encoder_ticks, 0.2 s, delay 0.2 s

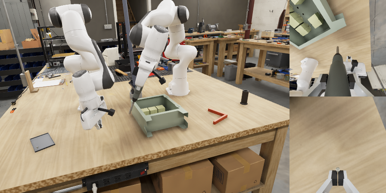R joints -19 14 22 147 17 15 -74, 528 -326 95, 10 17 -98, 86 -50 0, 2. L joints 50 24 -14 95 33 63 -94, 551 -106 285, -20 -34 -92, 89 -45 -3, 37. Camera 1413 -333 582, -89 26 -37, 30 95 -5
1831,2206,2301,3715,2244,2220,1206,2,2615,2321,1893,3128,2420,2764,977,37

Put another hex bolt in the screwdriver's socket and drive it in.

1830,2207,2301,3715,2245,2221,1206,0,2497,2489,1990,2935,2593,2816,732,27
